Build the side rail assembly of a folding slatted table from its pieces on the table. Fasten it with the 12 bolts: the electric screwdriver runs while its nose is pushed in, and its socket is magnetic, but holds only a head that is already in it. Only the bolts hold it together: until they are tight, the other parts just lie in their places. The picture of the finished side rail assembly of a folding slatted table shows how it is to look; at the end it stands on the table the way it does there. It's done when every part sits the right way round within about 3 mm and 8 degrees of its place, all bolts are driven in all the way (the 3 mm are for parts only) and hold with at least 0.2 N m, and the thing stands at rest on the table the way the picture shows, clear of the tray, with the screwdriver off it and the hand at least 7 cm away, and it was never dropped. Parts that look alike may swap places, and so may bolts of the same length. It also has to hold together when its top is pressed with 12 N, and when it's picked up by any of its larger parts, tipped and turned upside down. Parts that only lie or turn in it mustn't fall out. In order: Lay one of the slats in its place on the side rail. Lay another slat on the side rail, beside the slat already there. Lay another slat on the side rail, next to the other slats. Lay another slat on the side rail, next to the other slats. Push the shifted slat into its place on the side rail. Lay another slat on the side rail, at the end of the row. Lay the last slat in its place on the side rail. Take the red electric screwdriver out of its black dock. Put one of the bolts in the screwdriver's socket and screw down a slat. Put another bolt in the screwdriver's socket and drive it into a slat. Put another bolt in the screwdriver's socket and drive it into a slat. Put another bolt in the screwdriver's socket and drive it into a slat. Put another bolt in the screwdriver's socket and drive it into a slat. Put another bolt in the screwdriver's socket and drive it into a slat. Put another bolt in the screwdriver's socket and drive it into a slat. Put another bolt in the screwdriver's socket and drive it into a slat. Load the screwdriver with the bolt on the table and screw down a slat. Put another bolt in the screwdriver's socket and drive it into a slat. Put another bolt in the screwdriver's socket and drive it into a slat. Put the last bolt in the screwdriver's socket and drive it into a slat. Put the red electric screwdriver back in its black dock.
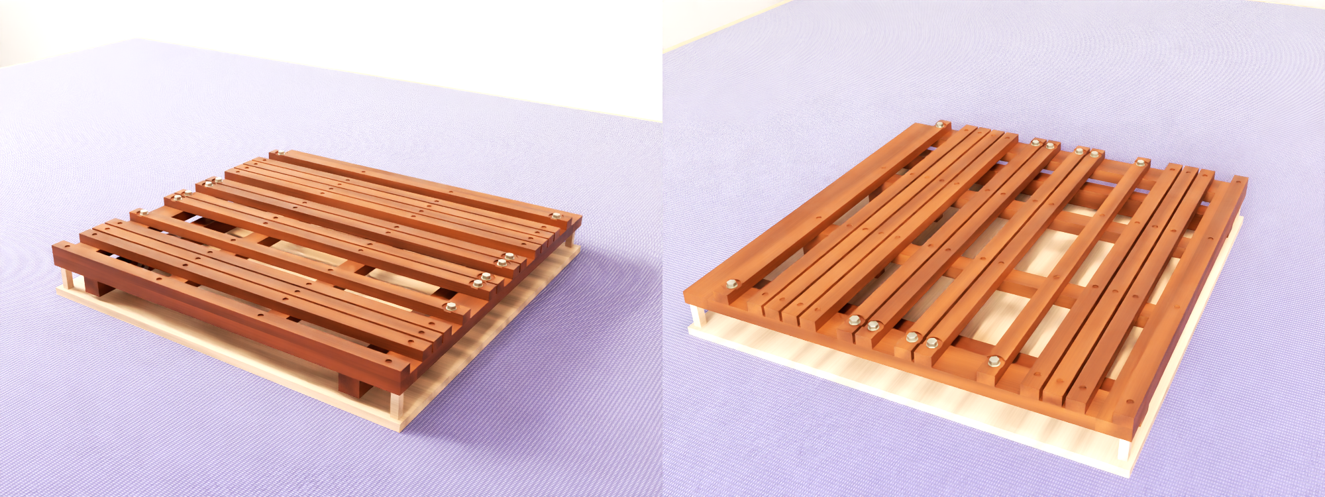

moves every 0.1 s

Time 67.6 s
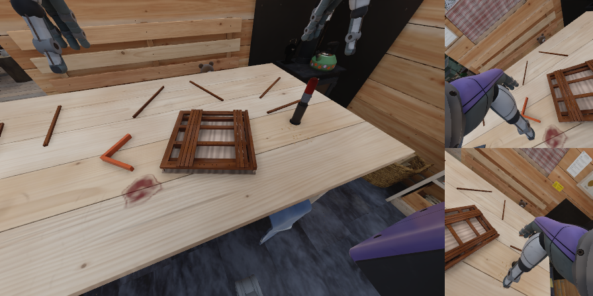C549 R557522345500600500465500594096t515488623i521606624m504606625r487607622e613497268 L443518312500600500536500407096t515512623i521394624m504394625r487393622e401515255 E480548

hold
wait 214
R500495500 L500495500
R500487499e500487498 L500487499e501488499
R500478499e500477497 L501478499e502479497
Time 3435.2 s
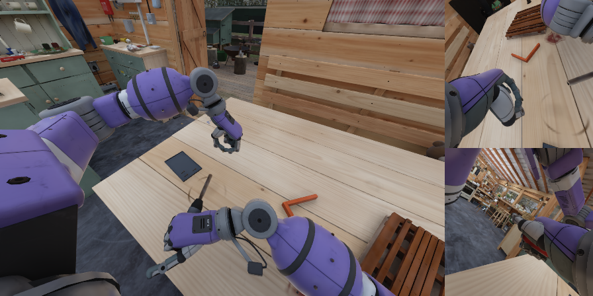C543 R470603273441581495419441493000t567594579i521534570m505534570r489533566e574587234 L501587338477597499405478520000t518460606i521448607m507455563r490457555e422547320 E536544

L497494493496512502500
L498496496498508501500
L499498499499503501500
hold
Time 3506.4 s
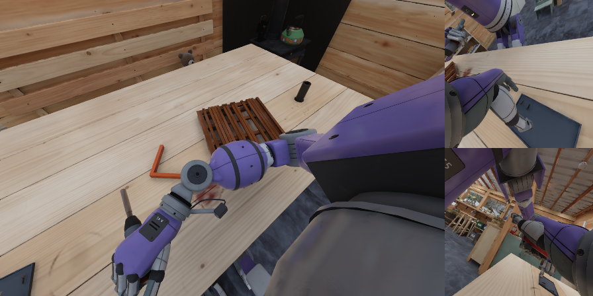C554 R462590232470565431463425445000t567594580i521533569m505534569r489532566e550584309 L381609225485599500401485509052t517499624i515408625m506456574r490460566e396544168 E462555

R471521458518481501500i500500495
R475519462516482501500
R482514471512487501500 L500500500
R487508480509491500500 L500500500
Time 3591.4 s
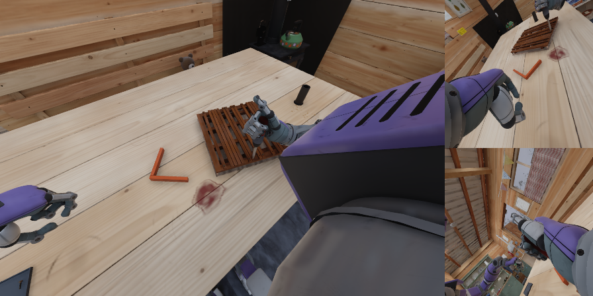C553 R517567310435472429435472571000t567594580i521533568m505533568r489532565e610545294 L416587265500600500460499408004t517467606i518439608m507457574r490460566e395543171 E462554

hold
hold
R502499500499498501500
R503497499499496501500
R503498499499494501500
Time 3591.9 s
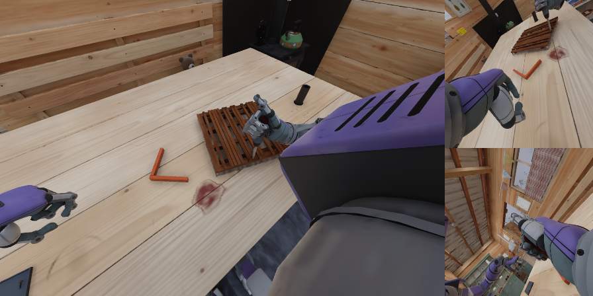C553 R518566310437472428433472569000t567594580i521533568m505533568r488532565e609544294 L416587265500600500460499408004t517467606i518439608m507457574r490460566e395543171 E462554

R502499499499495501500r500503493
R501499500499499500500
R500498501500502500500
R499497501
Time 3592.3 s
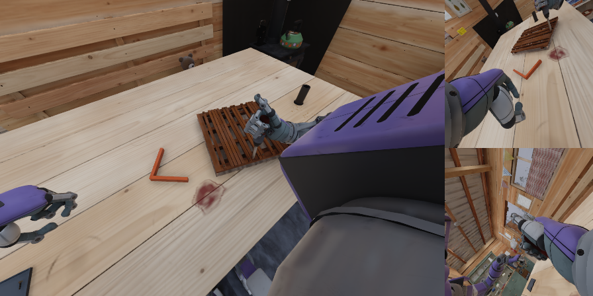C553 R519566310439471426432473568000t567594580i521533568m505533568r489532565e609544295 L416587265500600500460499408004t517467606i518439608m507457574r490460566e395543170 E462554

R499496500
R499496500
R500497500
hold
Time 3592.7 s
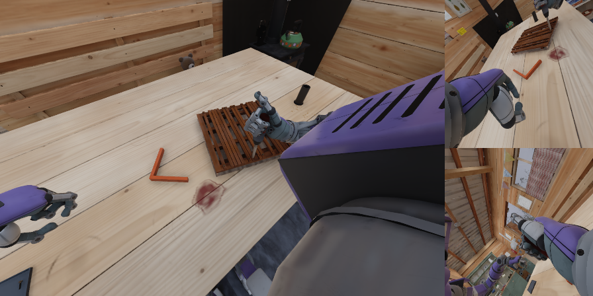C553 R518564310439471427432472568000t567594580i521533568m505533568r489532565e609543294 L416587265500600500460499408004t517467606i518439608m507457574r490460566e395543171 E462554

hold
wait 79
R499499500 Lt501502501i500499500
R499493500 L493502495499498500500t500504501i499497500
R499484500 L485505488498496500500t501502500i500499500
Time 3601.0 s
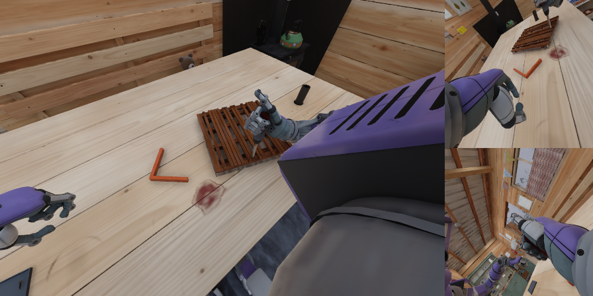C553 R518562310439471427432472568000t567594580i521533568m505533568r489532565e610543294 L414588263500600498462498408007t517469607i518437608m507457574r490460566e395543170 E462554

R497476495503501500500 L475507479497494501500t500507501i499494500
R493473488507501501500 L468509474497492501500t500504500i500499500
R484486476514502503500 L464510472497491501500t499507501i499494500
R475505465521502504500 L463510471496491501500t499503500i500499500
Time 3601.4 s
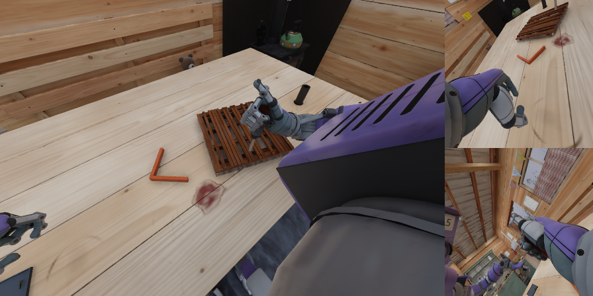C553 R513555303438480424434461564000t567594580i521533568m505533568r489532565e612544288 L401592252499600494473494404015t517475607i517433608m507457574r490460566e398536161 E462554

R470516459526501505500 L463510470496490501500t499505500i499493500
R470520457527500506500 L463510470496490501500i500498500
R470520457527498506500 L464511470496491501500t499505499i499493499
R469520458527497505500 L465514472496491501500t500503500i500499500
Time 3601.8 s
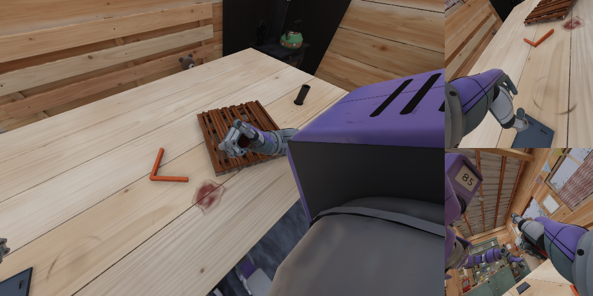C553 R501564285440503420438435544000t567594580i521533568m505533568r489532565e608549294 L386596239499599488486488402023t516480607i517427608m507457574r490460566e401530154 E462554

R468520457527495505500 L473522478497493502500t499505500i499494500
R469520457526494505500 L486530488498497501500t499509507i499490507
R469520457526493505500 L495530495499499501500t499512513i499485515
R468520457526492505500 L499525500t499514516i499485516
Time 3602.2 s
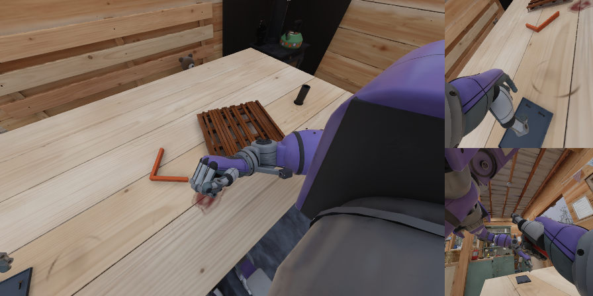C553 R488573266446527421443419512000t567594580i521533568m505533568r489532565e599566296 L380607235499599485491485401041t515491617i515413620m507457574r490460566e402531154 E462554

R468520456525490505500e463534511 L500515500t500510511
R467521455525488505500 L501506500t502505505
R467520457524487504500 Lt501502501
R468519459523486504500 Lt501501500
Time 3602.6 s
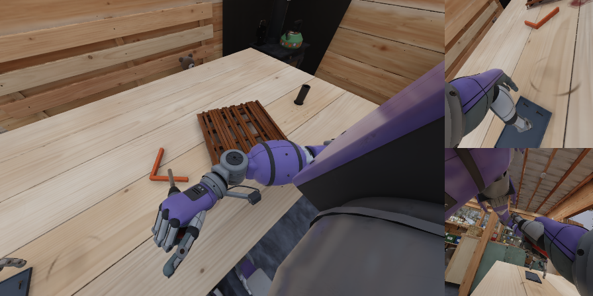C553 R474583247456549425451417474000t567594580i521533568m505533568r489532565e580580301 L380610235498599485491485401051t516498625i515407626m507457574r490460566e401532154 E462554

R469518459522485504500 L500500501t498501500
R469520458522483503500 Lt499500500
R469520457521482503500
R470520458520482502500
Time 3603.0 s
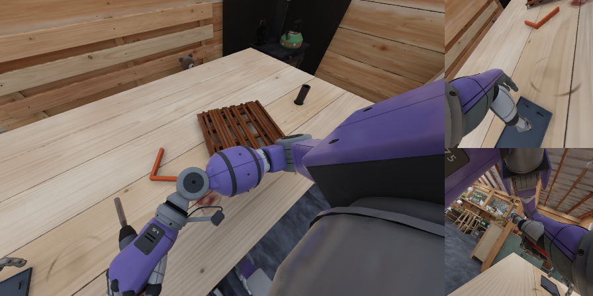C553 R461592230471568432466427441000t567594580i521533568m505533568r489532565e551585308 L380610235498599485491485401051t515499625i515408626m507457574r490460566e401532154 E462554

R471519460518482502500
R473517464516483501500
R479513471512486500500
R486509479509490500500
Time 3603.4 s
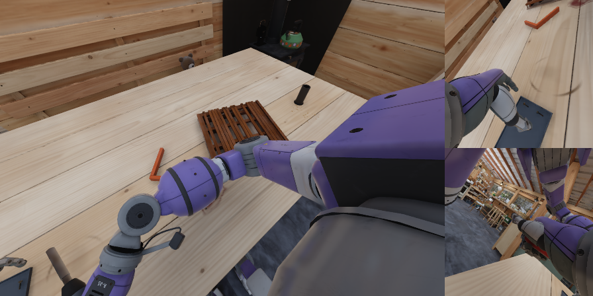C553 R452599216484579441483439422000t567594580i521533568m505533568r489532565e523585305 L380610235498599485491485401051t515499625i515408626m507457574r490460566e401532154 E462554

R493505490
hold
R500500500501500501500 L500500500
hold
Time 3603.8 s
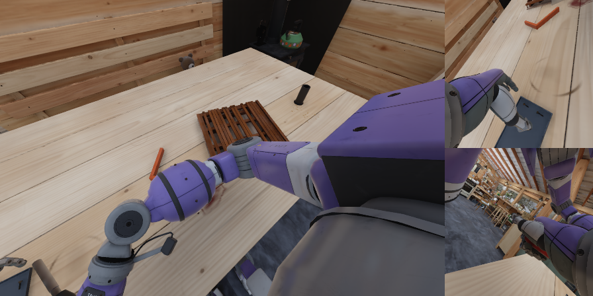C553 R451600214485581443485441420000t567594580i521533568m505533568r489532565e518584304 L380610235498599486491485401051t515499625i515408626m507457574r490460566e401532154 E462554

hold
hold
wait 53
L500500500500504500500
L500500501500511500500
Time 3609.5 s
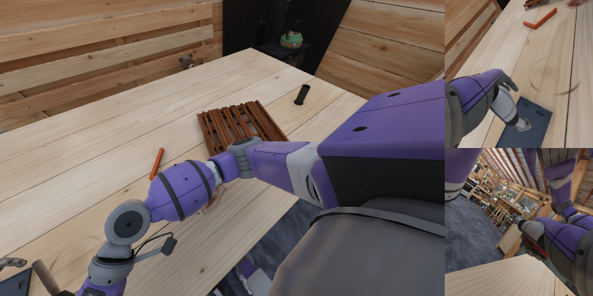C553 R451600214485581443485441420000t567594580i521533568m505533568r489532565e518584304 L380610235498599486487485402051t515499625i515408626m507457574r490460566e401532154 E462554

L500500501501518499500
L500499501501525499500
L500499501500529500500
L500500501500531501500
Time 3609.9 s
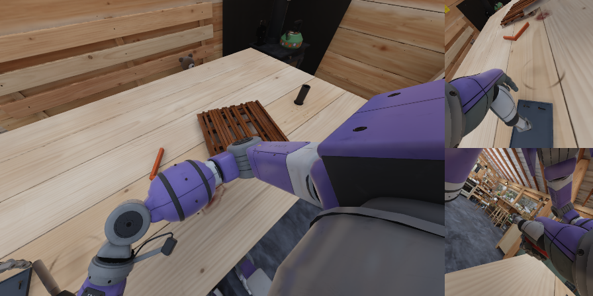C553 R451600214485581443485441420000t567594580i521533568m505533568r489532565e518584304 L380610235493599488452486413051t515499625i515408626m507457574r490460566e400537158 E462554

L500500501499527500500e494511515
L500500501499520500500
L500500501499512500500
L500501500500506500500
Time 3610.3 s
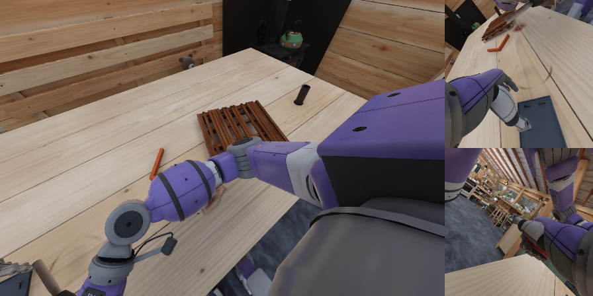C553 R451600214485581443485441420000t567594580i521533568m505533568r489532565e518584304 L380610236491599489432486428051t515499625i515408626m507457574r490460566e398541163 E462554

hold
hold
hold
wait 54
L499501497
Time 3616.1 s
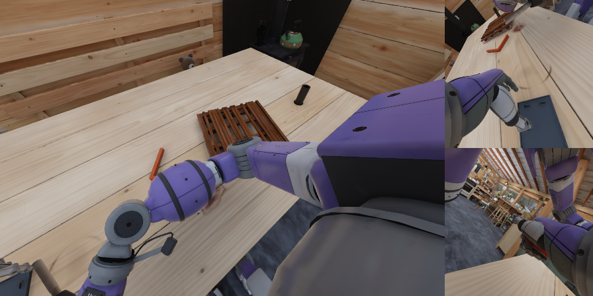C553 R451600214485581443485441420000t567594580i521533568m505533568r489532565e518584304 L380610236490599490431486429051t515499625i515408626m507457574r490460566e398541163 E462554

L495503490
L492505485
L491507484
L492509486
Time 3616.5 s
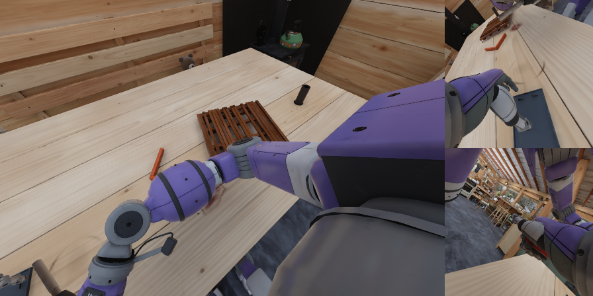C553 R451600214485581443485441420000t567594580i521533568m505533568r489532565e518584304 L377613230491599490431486429051t515499625i515408626m507457574r490460566e398540161 E462554

L496510492
L498509498
L498506501
L497503501
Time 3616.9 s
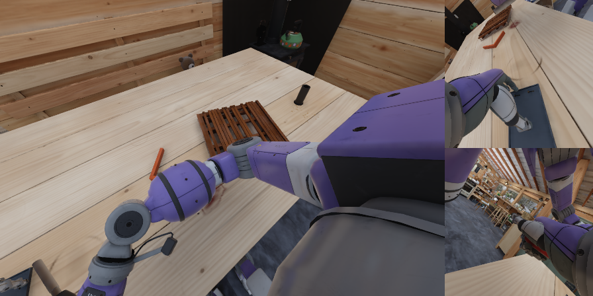C553 R451600214485581443485441420000t567594580i521533568m505533568r489532565e518584304 L375616229491599490431486429051t515499625i515408626m507457574r490460566e398541161 E462554

L496501501
L496501500
L496502500
L496503500
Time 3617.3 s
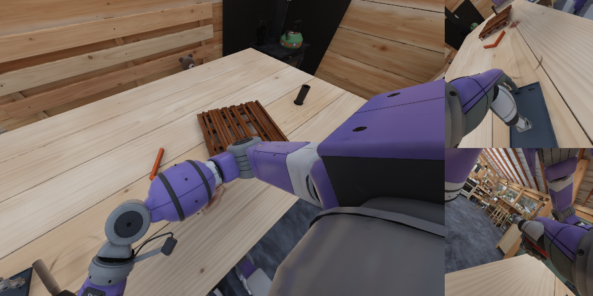C553 R451600214485581443485441420000t567594580i521533568m505533568r489532565e518584304 L374616229491599490431487429052t515499625i515407626m507457574r490460566e398542162 E462554

L495504499
L494504498499499501500i500502500
L494504497i499503500
L493504497i499505500
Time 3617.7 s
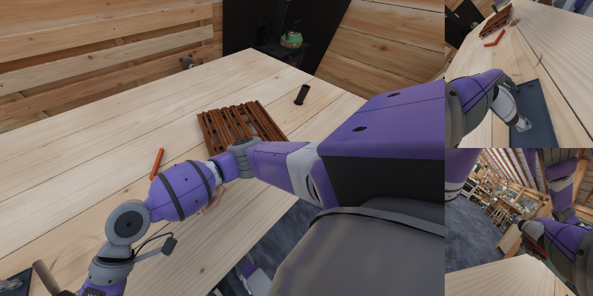C553 R451600214485581443485441420000t567594580i521533568m505533568r489532565e518584304 L372617228491599490431486428052t515499625i515407625m507457574r490460566e398542163 E462554

L495501496i500501500
L496500495
L496500495
L496500496
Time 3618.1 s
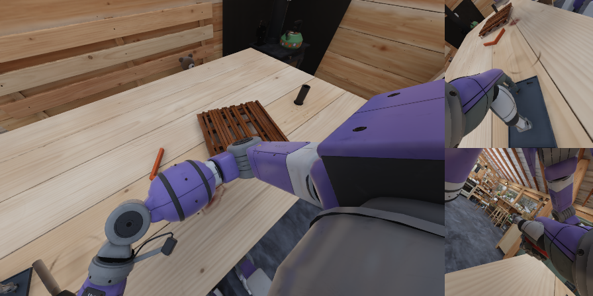C553 R451600214485581443485441420000t567594580i521533568m505533568r489532565e518584304 L370617226491599489432486428051t515499625i515408625m507457574r490460566e398542163 E462554

L497500496
L499498497
L500492499
L504488503
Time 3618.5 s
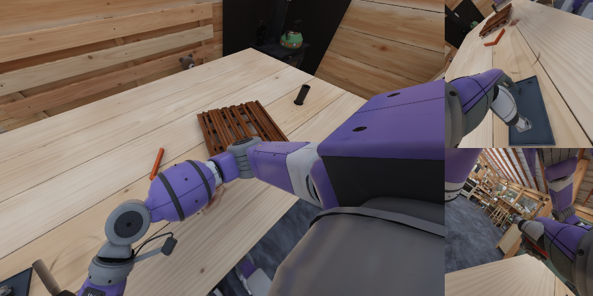C553 R451600214485581443485441420000t567594580i521533568m505533568r489532565e518584304 L369615226490599489432486428051t515499625i515408625m507457574r490460566e398541162 E462554

L510486508
L515488511i500499500
L517491512
L514495509
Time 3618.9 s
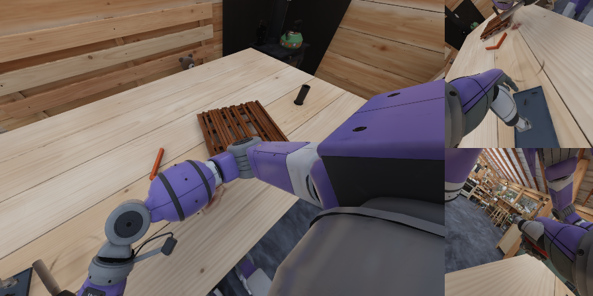C553 R451600214485581443485441420000t567594580i521533568m505533568r489532565e518584304 L376611230490599489432485428051t515499625i515408625m507457574r490460566e398539161 E462554

L507497505
hold
hold
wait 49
L500500500500501500500
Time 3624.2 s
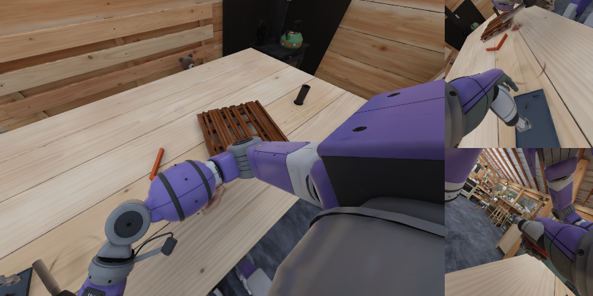C553 R451600214485581443485441420000t567594580i521533568m505533568r489532565e518584304 L377610231490599489432485428051t515499625i515407625m507457574r490460566e398539161 E462554

L500500500499508498500
L499500501499517496500
L499500501498526494500
L500500501498532493500
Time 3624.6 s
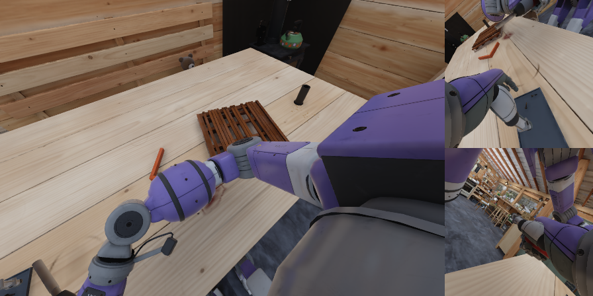C553 R451600214485581443485441420000t567594580i521533568m505533568r489532565e518584304 L376610231493599490417489445051t515499625i515407625m507457574r490460566e397544167 E462554

L500500501498535493500e491515535
L500500501498536493500
L500499501498536493500
L501500501499535492500
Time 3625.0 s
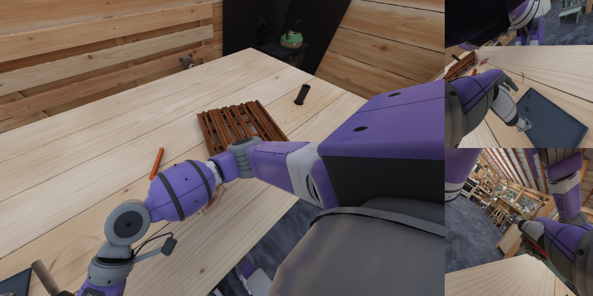C553 R451600214485581443485441420000t567594580i521533568m505533568r489532565e518584304 L377609231499599490400498494051t515499625i515407625m507457574r490460566e394549181 E462554

L501500501500536492500e496500531
L500501500500536493500e495492528
L499500500501535493500e495489524
L500501500501535493500e496488522
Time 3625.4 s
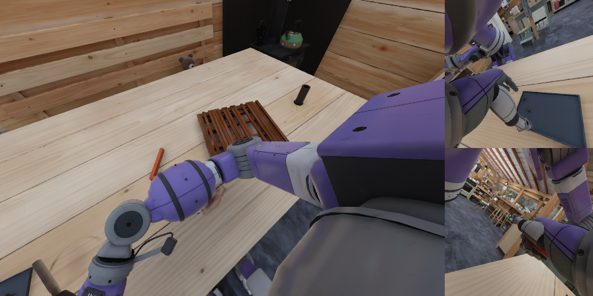C553 R451600214485581443485441420000t567594580i521533568m505533568r489532565e518584304 L377610231505599490411509544051t515499625i515407625m507457574r490460566e392548192 E462554

Re501502498 L500500501501530494500e496487517
L500500501501523495500
L500500500501513497500e499495505
hold
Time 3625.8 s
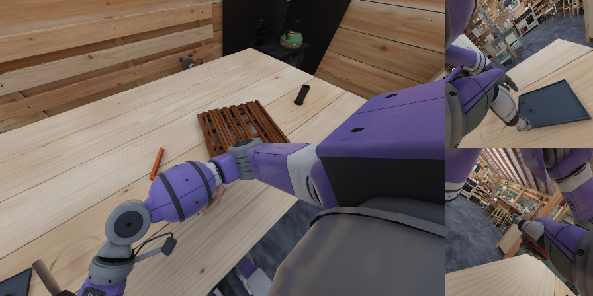C553 R451600214485581443485441420000t567594580i521533568m505533568r489532565e518585303 L377610231509599489432514572051t515499625i515407625m507457574r490460566e391544197 E462554

hold
hold
hold
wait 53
L502501499
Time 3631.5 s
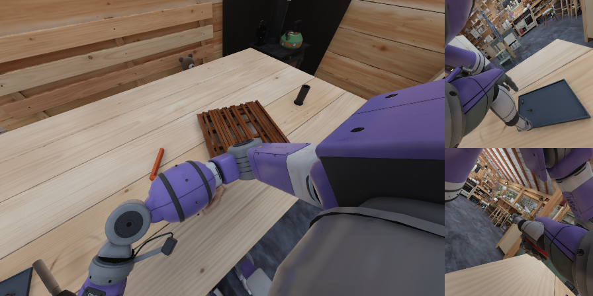C553 R451600214485581443485441420000t567594580i521533568m505533568r489532565e518585303 L377610231509599489432514572051t515499625i515407625m507457574r490460566e391544198 E462554

L509505495e499496492
L515508491
L518510489
L516511490
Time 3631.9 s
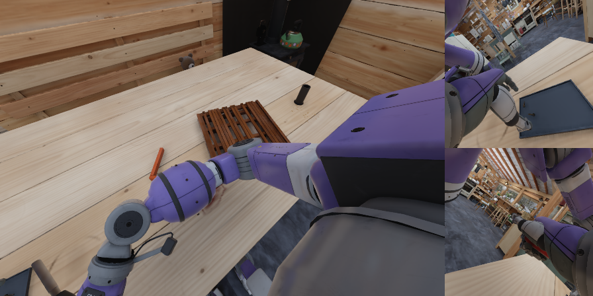C553 R451600214485581443485441420000t567594580i521533568m505533568r489532565e518585303 L382613228509599489432514572051t515499625i515407625m507457574r490460566e391543193 E462554

L509512495
L503511497
L499507498
L498503497
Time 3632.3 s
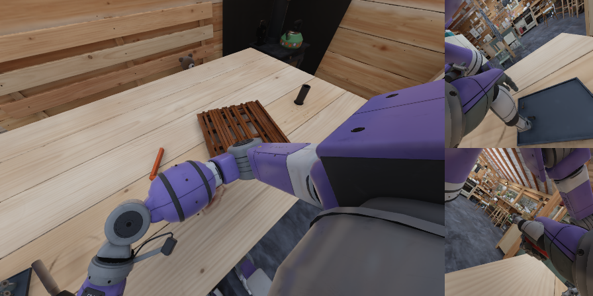C553 R451600214485581443485441420000t567594580i521533568m505533568r489532565e518585303 L384617227509599489432514572051t515499625i515407625m507457574r490460566e391544191 E462554

L498501496
L498501496
L498501496
L499501495
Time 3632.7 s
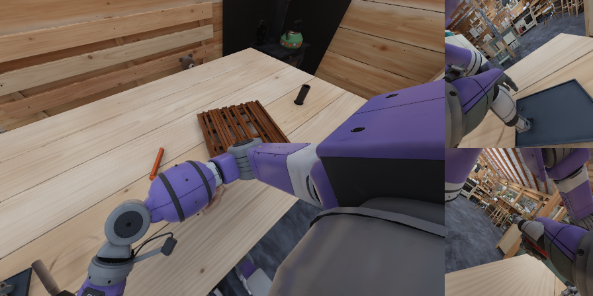C553 R451600214485581443485441420000t567594580i521533568m505533568r489532565e518585303 L384617225509599490432514572052t514499624i515407625m507457574r490460566e391544190 E462554

L499501494t502500500
L500501495
L500501495
L500498495t502498500e500495498
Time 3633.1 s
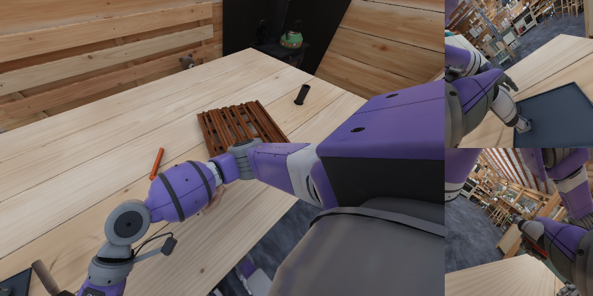C553 R451600214485581443485441420000t567594580i521533568m505533568r489532565e518585303 L384617223509599490432514572053t514500624i515407625m507457574r490460566e391544189 E462554

L500493497
L500489502t501497500i500504497
L500490504500500500500t500494495i500510488
L498492505501500501500t500489488i501513483
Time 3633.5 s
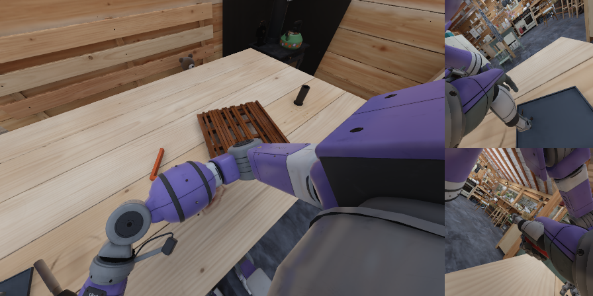C553 R451601214485581443485441421000t567594580i521533568m505533568r489532565e518585303 L383614224509599489432514572045t516496624i515413622m507457574r490460566e391543188 E462554

L497495506t500489483i501511486
L497498507501500501500t500491487i501510493
L497500507501500501500t500490492i501510498
L496500506502500501500t500490498i501511500
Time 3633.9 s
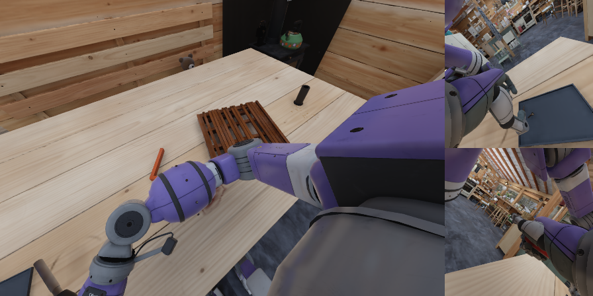C553 R451600214485581443485441420000t567594580i521533568m505533568r489532565e518585303 L382613226507599491432512572025t516482607i517428608m507457574r490460566e391542190 E462554

L497500506502500501500t501488499i500505500
L497500506501500502500i501505500
L498500506501500502500
L498499506t500504499i501506498m500500499
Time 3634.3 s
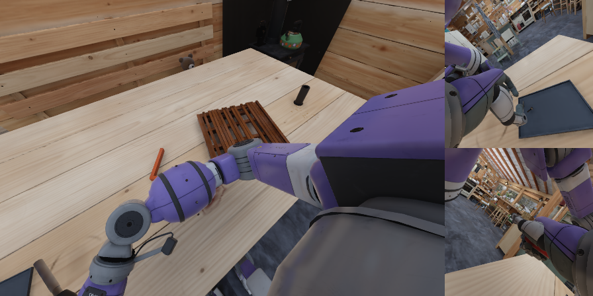C553 R451600214485581443485441420000t567594580i521533568m505533568r489532565e518585303 L381613229505600493432509573009t517470606i518436608m507457574r490460566e391542191 E462554

L498499506501500501500t500495497i502513494m500500497r500500498
L498500505t502485493i504520489r500500497
Lt502480491i504519489m500500497
Lt502484493i502513495m500500497r500500497
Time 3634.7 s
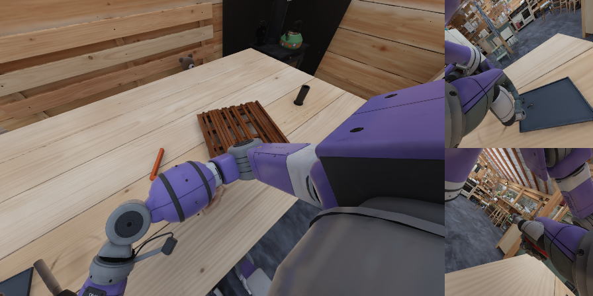C553 R451600214485581443485441420000t567594580i521533568m505533568r489532565e518585303 L380613231504600494432507573000t518463602i520450601m507457571r490459563e391543193 E462554

L500500500t501488496i501508498m500500497r500500497
Lt499507504i498491505m499500503r500500502
Lt499504502i498491504m499500505r500500505
Lt499504503
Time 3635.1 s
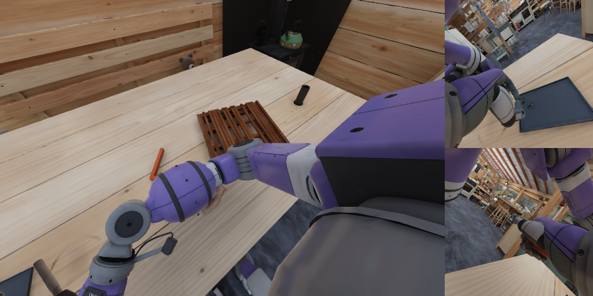C553 R451600214485581443485441420000t567594580i521533568m505533568r489532565e518585303 L380613231504600494432507573000t517464605i519445606m506457572r490460564e391543193 E462554

Lt500501501
hold
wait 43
L500502500
L499507499
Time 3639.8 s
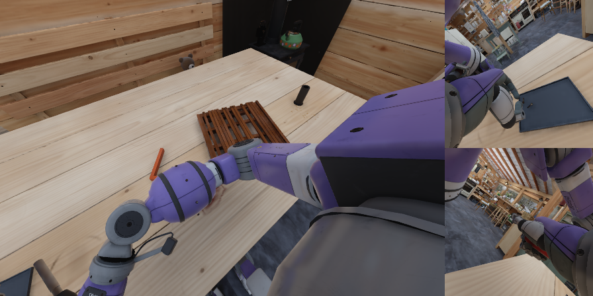C553 R451600214485581443485441420000t567594580i521533568m505533568r489532565e518585303 L380613231504600494432507573001t517465606i518442608m506457574r490459566e391543193 E462554

L499513498
L499517497
L499517498
L499514499
